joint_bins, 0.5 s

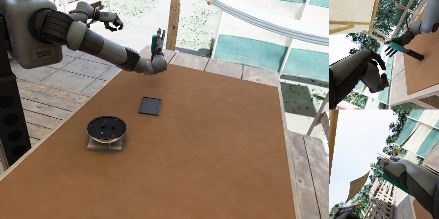R joints 56 29 -79 51 46 55 123, 705 -4 974, -16 93 32, 98 12 14, 48, tips 71 87 86, 34 146 92, 6 157 97, -22 147 93. L joints 15 55 -28 128 19 -41 13, 596 148 984, 64 -1 -77, -56 68 -48, 1, tips 17 -34 108, 25 -59 109, 6 -43 75, -13 -40 66. Torso joints 609. Base. Camera -310 -1148 1478, 61 57 -55, 73 -68 10

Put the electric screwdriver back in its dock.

131 140 121 107 122 152 154 126 128 128 128 128 128 128 128 128 128 128 128 128 128 128 128 128 128 128 128 2 128 128 128 128 128 128 128 128 128 128 128 128 128 128 128 128
